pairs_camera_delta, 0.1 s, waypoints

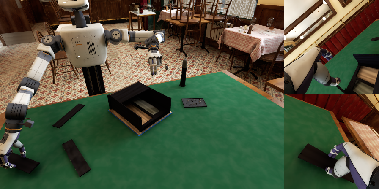R -557 295 744, 11 85 52, -43 51 -74, 36, tips 13 21 124, 23 70 125, 7 74 125, -10 43 56, -22 42 51. L 61 -124 942, 6 100 6, -2 -6 100, 70, tips 15 -5 124, 24 -89 125, 6 -89 125, -10 -40 66, -21 -39 60. Base. Camera 1441, -4 -83 -55

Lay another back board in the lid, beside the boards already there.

R: position x=+4 y=-21 z=-5 rotation rx=-3.3 ry=+4.1 rz=-5.8 grip=-15 thumb thumb_x=+4 thumb_y=+28 thumb_z=-9 index index_x=-1 index_y=-13 index_z=-3 middle middle_x=-1 middle_y=-15 middle_z=-5 ring ring_x=+0 ring_y=-1 ring_z=+0 little little_x=+0 little_y=+0 little_z=+0 | L: position x=-1 y=+0 z=+0 rotation rx=-0.1 ry=-0.1 rz=+0.3 grip=+1 thumb thumb_x=+0 thumb_y=+0 thumb_z=+0 index index_x=+0 index_y=-1 index_z=+0 middle middle_x=+0 middle_y=+0 middle_z=+0 ring ring_x=+0 ring_y=+0 ring_z=+0 little little_x=+0 little_y=+0 little_z=-1 | base forward=+0 left=+0 turn_left=+0.0
